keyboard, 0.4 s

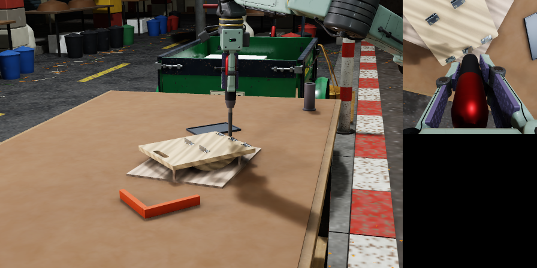R 72 287 1458, -2 100 0, -3 0 100, 29. Base. Camera 483, -1 28 96, 100 2 0

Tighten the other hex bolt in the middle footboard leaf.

> f3 s1 x14
